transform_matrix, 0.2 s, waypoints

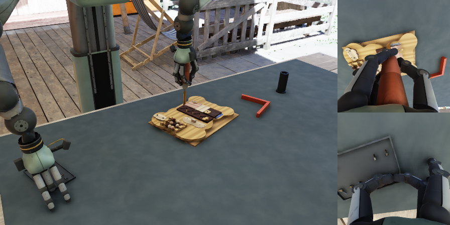R 577 -404 1, 11 12 -99, 99 7 12, 0, tips 0 -10 126, 23 80 144, 0 6 128, -23 86 141. L 382 214 135, 1 8 -100, 0 100 8, 27, tips 0 15 144, 23 0 146, 0 -30 146, -23 -1 146. Base. Camera 1332 -454 644, -74 45 -50, 52 85 0
right matrix: -0.084 0.990 0.114 0.577 0.990 0.070 0.119 -0.404 0.109 0.123 -0.986 0.001; gripper: 0.000; thumb: 0.000 -0.010 0.126; index: 0.023 0.080 0.144; middle: 0.000 0.006 0.128; ring: -0.023 0.086 0.141
left matrix: -1.000 0.002 0.014 0.382 0.003 0.997 0.080 0.214 -0.014 0.080 -0.997 0.135; gripper: 0.027; thumb: 0.000 0.015 0.144; index: 0.023 0.000 0.146; middle: 0.000 -0.030 0.146; ring: -0.023 -0.001 0.146
base: 0.000 0.000 0.000

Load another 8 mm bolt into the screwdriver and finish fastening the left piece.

right matrix: -0.084 0.991 0.103 0.575 0.990 0.072 0.121 -0.402 0.112 0.112 -0.987 0.003; thumb: 0.000 -0.008 0.126; index: 0.023 0.078 0.145; middle: 0.000 0.003 0.127; ring: -0.023 0.080 0.144
left matrix: -1.000 0.003 0.007 0.382 0.003 0.997 0.082 0.214 -0.007 0.082 -0.997 0.131; gripper: 0.012; thumb: 0.000 -0.002 0.136; middle: 0.000 -0.002 0.137; ring: -0.023 -0.001 0.145
base: 0.000 0.000 -0.001
